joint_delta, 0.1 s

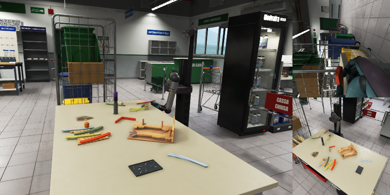R joints -64 88 -10 90 -57 89 -61, 408 108 22, 80 -40 45, -24 -89 -38, 12, tips 17 28 107, 17 65 108, 6 45 63, -10 43 56, -22 42 51. Torso joints 640. Base. Camera 1323 2169 573, -38 -90 -22, -92 38 3

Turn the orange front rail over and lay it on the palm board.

R495544491468500533487488t499509496i502489495m500500500r500500500l500500500
